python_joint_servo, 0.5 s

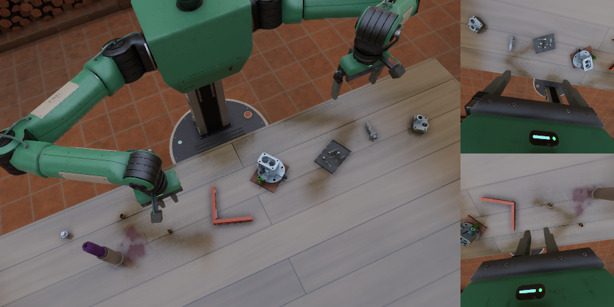R joints 104 57 -92 113 -80 95 -123, 523 -276 212, 0 1 -100, 0 -100 -1, 28. L joints 98 61 -66 115 107 -115 58, 471 320 318, 0 0 -100, 0 -100 0, 110. Torso joints 528. Camera 897 -158 1062, -45 10 -88, 39 92 -9
right.servo_j([1.808, 0.992, -1.610, 1.974, -1.390, 1.661, -2.153])
right.gripper.move(0.028)
left.servo_j([1.703, 1.066, -1.160, 2.000, 1.871, -2.014, 1.016])
left.gripper.move(0.110)
torso.move(0.528)

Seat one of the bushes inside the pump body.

right.servo_j([1.628, 1.089, -1.673, 1.951, -1.567, 1.509, -2.282])
left.servo_j([1.703, 1.066, -1.160, 2.000, 1.870, -2.013, 1.015])
